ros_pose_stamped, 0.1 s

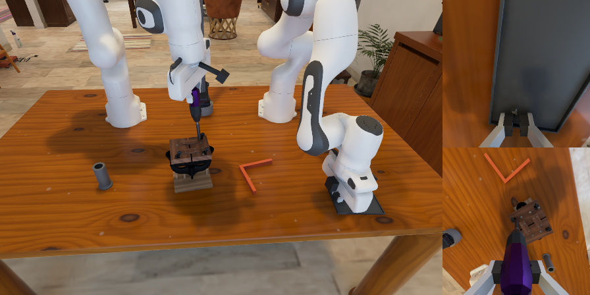R 435 -24 317, -4 7 -100, 92 -40 -6, 32. L 584 432 16, 0 0 -100, 99 12 0, 8. Camera 1118 3 669, -78 6 -63, 7 100 1
right_pose: {position: {x: 0.4353, y: -0.0244, z: 0.3171}, orientation: {x: -0.836, y: -0.547, z: -0.002, w: 0.040}}
right_gripper: {position: 0.0321}
left_pose: {position: {x: 0.5845, y: 0.4317, z: 0.0159}, orientation: {x: 0.662, y: 0.750, z: 0.000, w: 0.000}}
left_gripper: {position: 0.0083}

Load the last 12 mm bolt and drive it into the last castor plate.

right_pose: {position: {x: 0.4350, y: -0.0242, z: 0.3176}, orientation: {x: -0.836, y: -0.547, z: -0.004, w: 0.035}}
right_gripper: {position: 0.0236}
left_gripper: {position: 0.0092}
